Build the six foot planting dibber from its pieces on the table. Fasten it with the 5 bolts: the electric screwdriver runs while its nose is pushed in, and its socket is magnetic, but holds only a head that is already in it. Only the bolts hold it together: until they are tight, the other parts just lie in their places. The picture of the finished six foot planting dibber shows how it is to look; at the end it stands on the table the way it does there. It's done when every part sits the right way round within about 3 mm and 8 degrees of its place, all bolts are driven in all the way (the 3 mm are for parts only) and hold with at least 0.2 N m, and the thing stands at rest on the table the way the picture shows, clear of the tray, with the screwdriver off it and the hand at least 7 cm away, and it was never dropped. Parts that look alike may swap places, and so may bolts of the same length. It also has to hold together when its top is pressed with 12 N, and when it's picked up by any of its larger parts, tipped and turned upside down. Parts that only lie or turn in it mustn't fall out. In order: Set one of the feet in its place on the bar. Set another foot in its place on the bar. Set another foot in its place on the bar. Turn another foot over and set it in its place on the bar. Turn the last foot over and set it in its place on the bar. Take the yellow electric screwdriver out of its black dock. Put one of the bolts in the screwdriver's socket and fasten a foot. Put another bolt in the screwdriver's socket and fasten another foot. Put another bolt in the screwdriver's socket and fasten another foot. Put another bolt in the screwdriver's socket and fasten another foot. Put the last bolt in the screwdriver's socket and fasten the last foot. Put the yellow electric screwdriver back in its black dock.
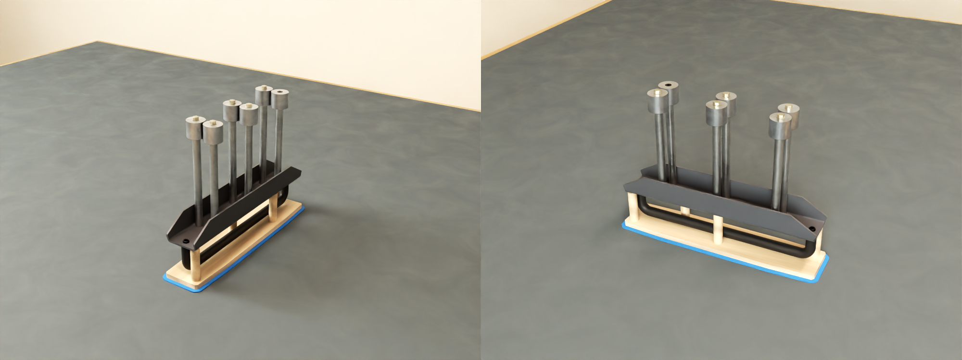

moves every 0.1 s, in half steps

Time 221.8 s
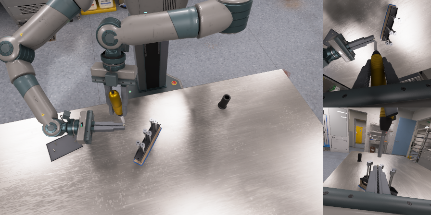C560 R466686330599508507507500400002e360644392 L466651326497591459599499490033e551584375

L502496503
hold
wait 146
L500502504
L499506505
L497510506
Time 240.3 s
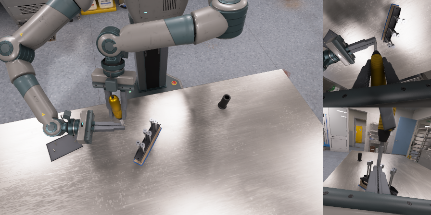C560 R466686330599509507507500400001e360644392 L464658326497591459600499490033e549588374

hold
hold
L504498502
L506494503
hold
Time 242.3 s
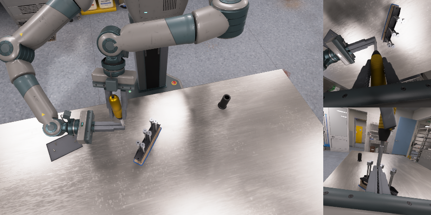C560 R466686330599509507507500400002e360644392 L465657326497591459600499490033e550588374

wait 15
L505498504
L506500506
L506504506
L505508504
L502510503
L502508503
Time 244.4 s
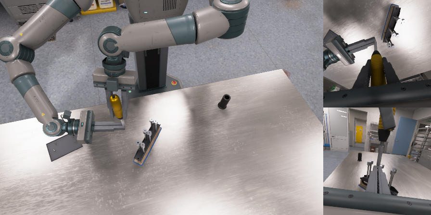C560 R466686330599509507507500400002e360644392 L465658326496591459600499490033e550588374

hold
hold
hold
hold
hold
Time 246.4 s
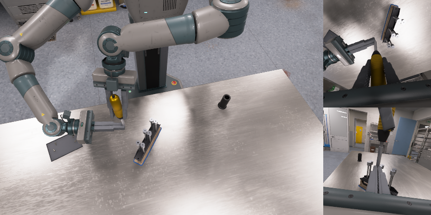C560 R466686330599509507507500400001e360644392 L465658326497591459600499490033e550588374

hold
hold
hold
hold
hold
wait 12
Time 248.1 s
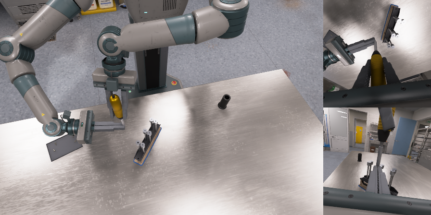C560 R466686330599509507507500400001e360644392 L465658326497591459600499490033e550588374

hold
hold
hold
hold
hold
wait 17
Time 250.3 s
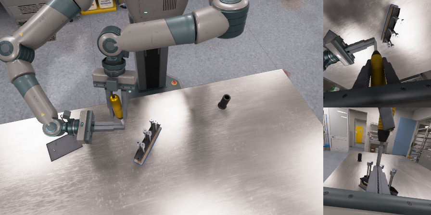C560 R466686330599509507507500400001e360644392 L465658326497591459600499490033e550588374

hold
hold
hold
hold
hold
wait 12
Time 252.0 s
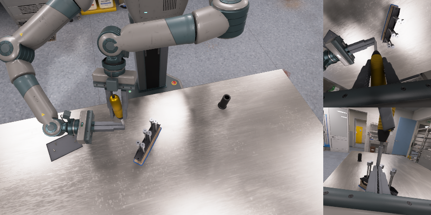C560 R466686330599509507507500400002e360644392 L465658326497591459600499490033e550588374

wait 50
L502494503
R501498502500500500514
R501498502500500500512
hold
hold
R500498504 L502492503
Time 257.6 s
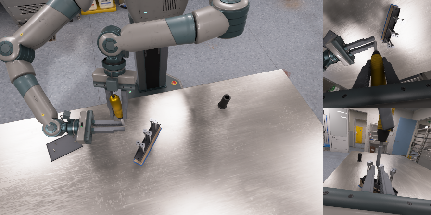C560 R466686330599509507507500400014e360644392 L465658326497591459600499490033e550588374

R498496504 L502488503
R490496503 L500480504
R478494502 L500474504
R461496500500500504500 L510474497
R443498499504500511500 L526482480
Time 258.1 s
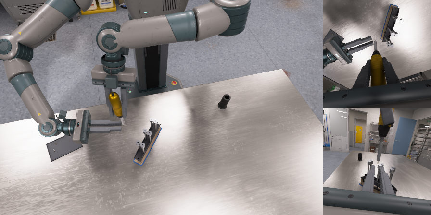C560 R462686330599510507507501400014e359643393 L466654326497591459600499490033e550586374

R421500496512502523500 L550492459
R396500489517504536500 L570504442
R377504484521506548500 L579512437
R364510485525510557500 L574516440
R363520488528514563500 L560514448
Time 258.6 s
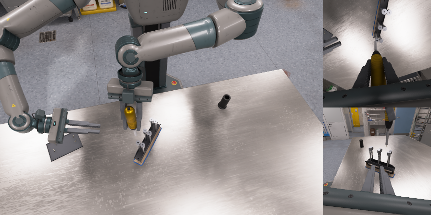C560 R438687327592538506500516401014e351630397 L479657313497591459599499490033e559588374

R367534491529518569500 L547512461
R374546491528522572520 L532506472498500501500
R377554492525526574500 L520502486
R379560492523528575500
R385564494520532574500
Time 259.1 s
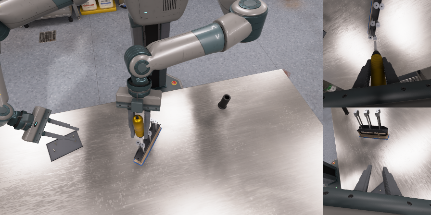C560 R411698325563578504471528408034e347619400 L484659308496591459599500490033e564591374

R387566493518534573500e505484485
R387568490512536572500
R387566486508534569500
R390566486505532564500
R401564489502528555500
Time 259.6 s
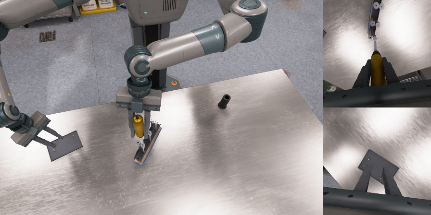C560 R387713322519598502439513422034e348617398 L484659308496591459599500490033e564591374

R418558491500524544500
R440552493498518532500
R463548496499512522500
R481538500498506513500
R494522501
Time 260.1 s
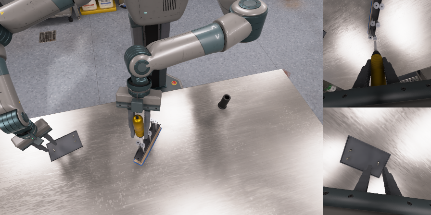C560 R377724320501600500430501429034e351621394 L484659308496591459599500490033e564591374

hold
hold
hold
hold
hold
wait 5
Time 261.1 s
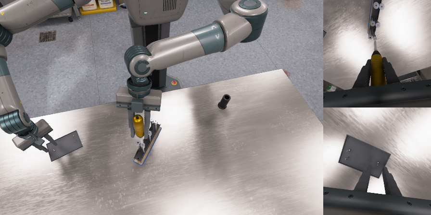C560 R376724320500600500430500429034e351621394 L484659308496591459599500490033e564591374

hold
hold
hold
hold
hold
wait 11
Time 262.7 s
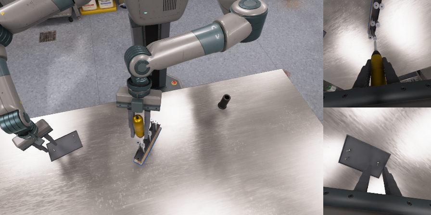C560 R376724320500600500430500429034e351621394 L484659308496591459599500490033e564591374

hold
hold
hold
hold
hold
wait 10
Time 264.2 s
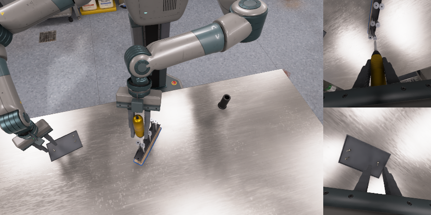C560 R376724320500600500430500429034e351621394 L484659308496591459599500490033e564591374

hold
hold
hold
hold
hold
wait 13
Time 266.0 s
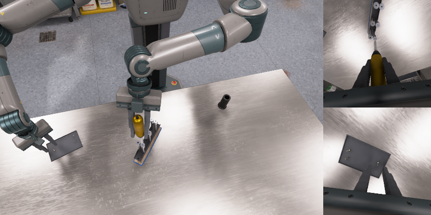C560 R376724320500600500430500429034e351621394 L484659308496591459599500490033e564591374

hold
hold
hold
hold
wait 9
R501498502500500500475
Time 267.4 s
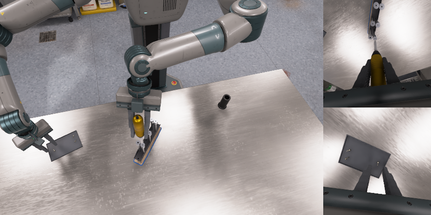C560 R376724320500600500430500429034e351621394 L484659308496591459599500490033e564591374

R501502502
R502506503
R502510503
R502510503
R502512503
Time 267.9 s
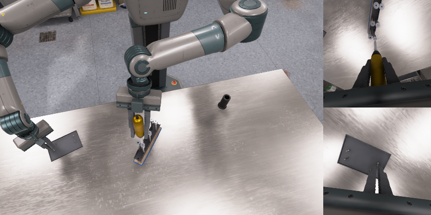C560 R376726320500600500430500429007e351622394 L484659308496591459599500490033e564591374

R502512503
R501512502
R501510502
R501508502
R501506502
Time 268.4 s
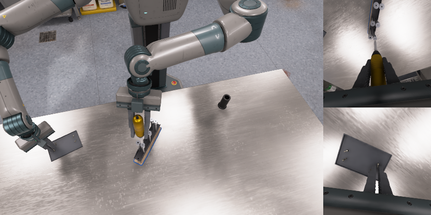C560 R376729320500600500430500429007e352623393 L484659308496591459599500490033e564591374

R499504503
hold
R500500504
R500502504
hold
R501498502
hold
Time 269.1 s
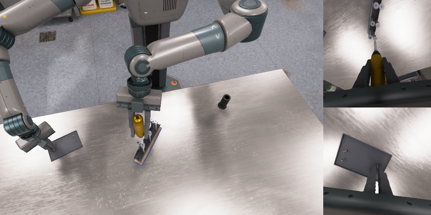C560 R376730320500600500430500429007e352623393 L485658308496591459599500490033e564591374

hold
R500496504
hold
hold
R501498502500500500503
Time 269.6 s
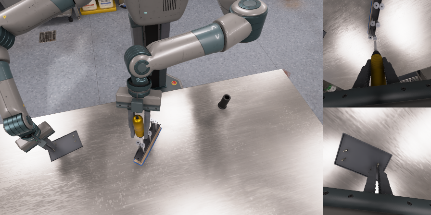C560 R376730320500600500430500429007e352623393 L484659308496591459599500490033e564591374

R501498502500500500503
R501496502500500500497
R503496501
R506496499
R508496498
